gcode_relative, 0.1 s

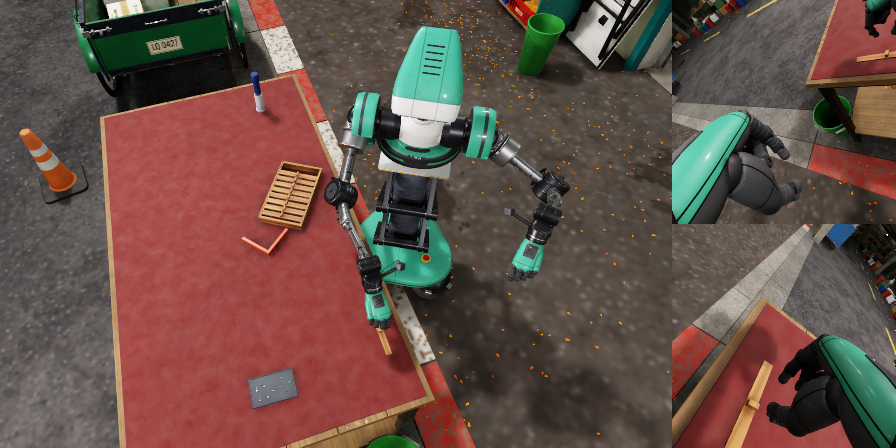R 709 -24 92, 5 3 -100, 88 48 6, 14, tips 15 27 125, 15 67 125, 6 44 75, -10 40 66, -21 39 59. L 541 350 262, 0 -1 -100, -96 26 0, 14, tips 15 -26 124, 15 -67 126, 6 -43 75, -10 -40 66, -21 -39 59. Base. Camera 1345 -19 1579, -55 -13 -83, -21 98 -2

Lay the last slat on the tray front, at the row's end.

T1 G91 G1 X0.3 Y-0.1 Z-8.2 A0.0 B0.0 C-0.5 S0.0
T1 M100 (thumb) 1.0 5.3 -1.0
T1 M100 (index) 1.0 -5.0 -1.0
T1 M100 (middle) 0.1 0.1 -2.8
T1 M100 (ring) 0.0 -0.3 -2.4
T1 M100 (little) 0.0 0.1 -1.5
